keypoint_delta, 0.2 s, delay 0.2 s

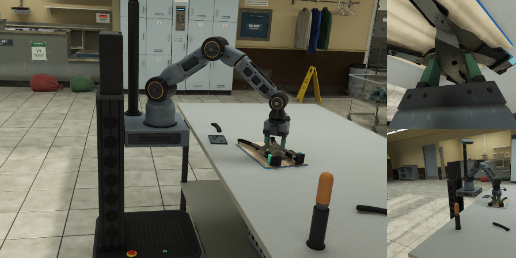R 365 513 1509, 3 100 0, 90 -2 -44, 54. Base. Camera 567, 1 29 96, 100 -5 0

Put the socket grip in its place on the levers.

R488476522510500493489500507 B500500500
